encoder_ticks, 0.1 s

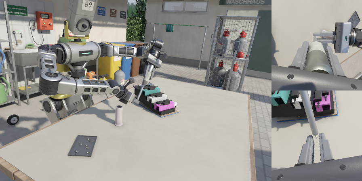R joints 73 37 -91 99 -85 28 -24, 475 29 119, 21 80 -56, 97 -25 0, 13. L joints 87 39 -70 87 -74 84 23, 502 103 261, 4 -51 -86, -45 -78 44, 34. Torso joints 362. Base. Camera 963 -850 526, -46 83 -32, 86 51 7
2881,2464,1017,3179,1080,2364,1770,13,3042,2493,1253,3038,1203,3000,2312,34,362,0,0,2048

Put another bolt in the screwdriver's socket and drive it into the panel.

2881,2465,1017,3180,1080,2364,1771,13,3041,2495,1253,3039,1204,3000,2312,24,362,0,0,2048
